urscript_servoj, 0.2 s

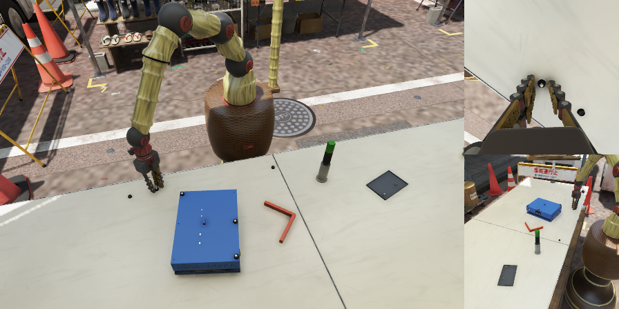R joints 52 31 25 91 1 32 -99, 387 -466 25, 1 0 -100, 73 -69 1, 26. Torso joints 181. Base. Camera 1220 -277 961, -70 13 -70, 22 98 -4
servoj([0.9150, 0.5446, 0.4387, 1.5969, 0.0117, 0.5535, -1.7349])
rq_move(204)
set_torso([0.181])
set_base([0.000, 0.000, 0.0000])

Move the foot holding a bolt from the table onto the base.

servoj([0.9134, 0.5470, 0.4421, 1.5980, 0.0063, 0.5460, -1.7292])
rq_move(203)
set_base([0.000, 0.000, -0.0001])
